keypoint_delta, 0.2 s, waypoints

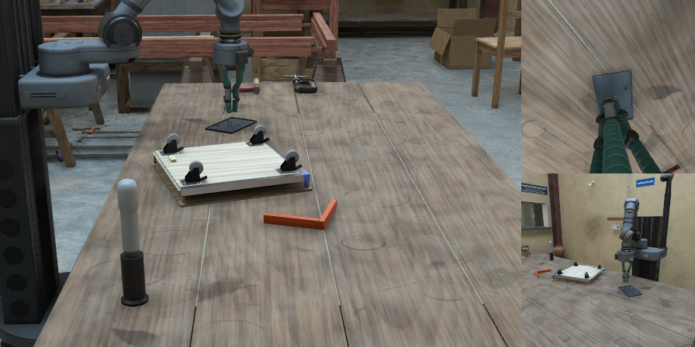R -93 583 2272, -1 100 0, -100 -1 -9, 9. Base. Camera 649, 0 33 94, 100 1 0

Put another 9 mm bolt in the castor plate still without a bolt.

R500464500495501500504500501 B500500500
